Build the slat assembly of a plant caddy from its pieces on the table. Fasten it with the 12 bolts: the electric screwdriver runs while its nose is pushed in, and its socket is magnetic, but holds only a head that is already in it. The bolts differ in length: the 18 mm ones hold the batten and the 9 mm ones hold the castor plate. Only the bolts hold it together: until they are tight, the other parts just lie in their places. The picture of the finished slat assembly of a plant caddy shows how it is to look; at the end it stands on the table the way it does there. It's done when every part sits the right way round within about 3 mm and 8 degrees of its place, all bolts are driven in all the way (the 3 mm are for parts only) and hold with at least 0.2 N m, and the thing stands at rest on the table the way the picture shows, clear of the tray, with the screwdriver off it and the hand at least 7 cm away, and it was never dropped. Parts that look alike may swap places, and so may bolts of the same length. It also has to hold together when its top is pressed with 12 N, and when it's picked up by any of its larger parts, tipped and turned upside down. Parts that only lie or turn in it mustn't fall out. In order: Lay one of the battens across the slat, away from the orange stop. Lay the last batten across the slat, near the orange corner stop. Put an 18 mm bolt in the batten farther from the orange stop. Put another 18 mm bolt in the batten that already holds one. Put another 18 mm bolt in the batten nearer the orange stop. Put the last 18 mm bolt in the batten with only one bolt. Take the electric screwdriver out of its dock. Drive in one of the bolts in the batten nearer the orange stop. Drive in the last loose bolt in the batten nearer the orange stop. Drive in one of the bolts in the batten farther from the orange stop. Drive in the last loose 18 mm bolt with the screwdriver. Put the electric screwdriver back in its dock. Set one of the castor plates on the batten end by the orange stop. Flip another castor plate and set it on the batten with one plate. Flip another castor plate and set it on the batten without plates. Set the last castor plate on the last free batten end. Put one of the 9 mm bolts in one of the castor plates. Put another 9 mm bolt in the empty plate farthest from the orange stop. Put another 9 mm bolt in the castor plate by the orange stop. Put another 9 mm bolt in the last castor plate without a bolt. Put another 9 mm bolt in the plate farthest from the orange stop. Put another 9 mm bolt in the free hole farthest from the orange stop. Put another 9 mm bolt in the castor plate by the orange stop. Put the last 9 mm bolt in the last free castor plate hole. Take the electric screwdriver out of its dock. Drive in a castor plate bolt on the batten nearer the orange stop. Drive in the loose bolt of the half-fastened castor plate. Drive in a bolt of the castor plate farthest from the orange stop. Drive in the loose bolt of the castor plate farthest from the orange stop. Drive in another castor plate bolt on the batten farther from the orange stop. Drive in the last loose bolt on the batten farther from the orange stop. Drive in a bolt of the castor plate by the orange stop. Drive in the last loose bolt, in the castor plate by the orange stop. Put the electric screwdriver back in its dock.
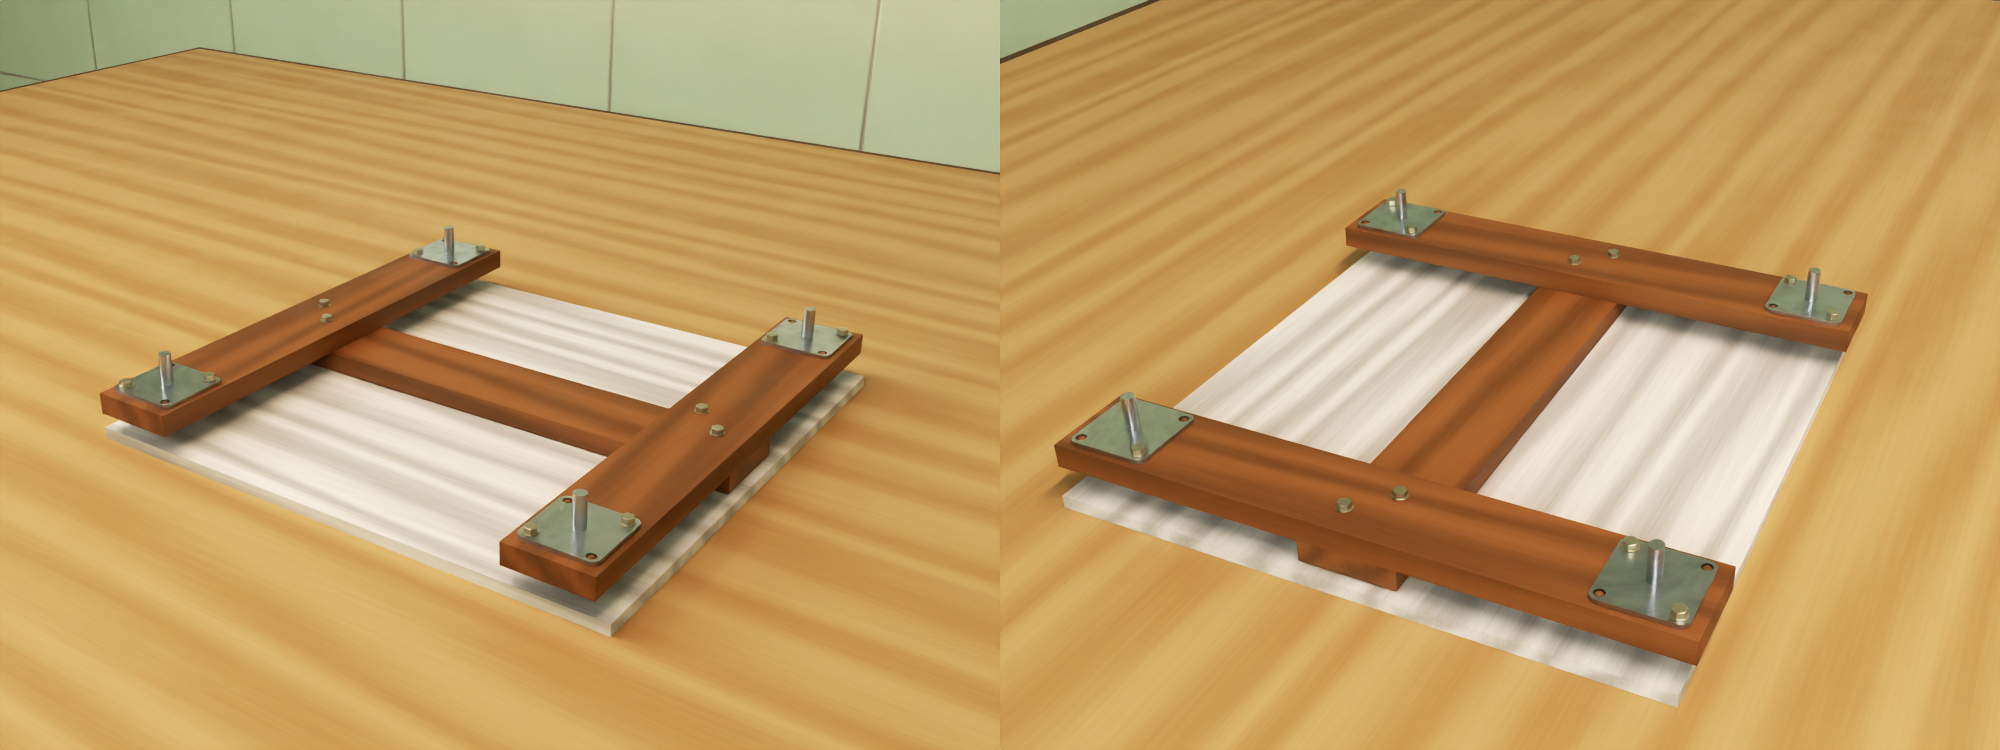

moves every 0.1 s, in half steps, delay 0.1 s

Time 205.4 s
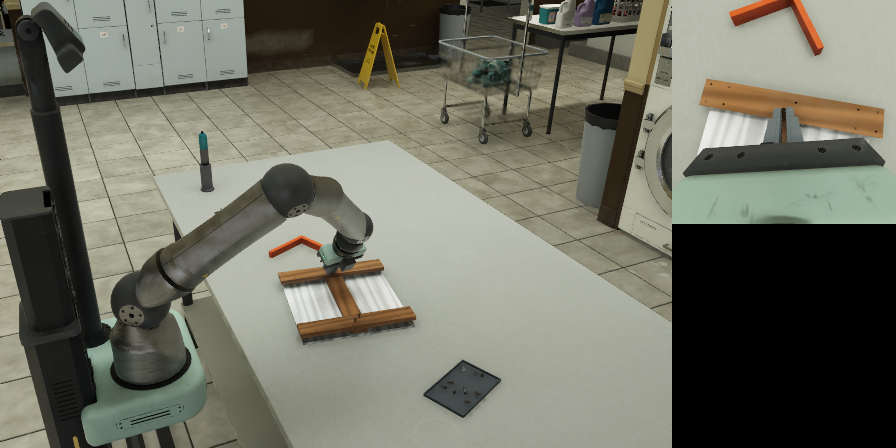C527 R497719614472581551586498551006e479619518

hold
hold
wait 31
R500500500500500500514
R500500500500500500506
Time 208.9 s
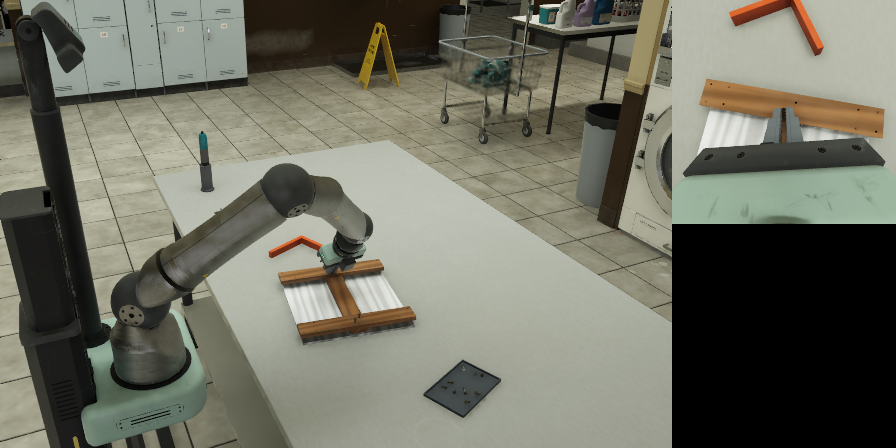C527 R497719614472581551586498551020e479619518

hold
hold
R500494500500504500500
R501478497495514498500
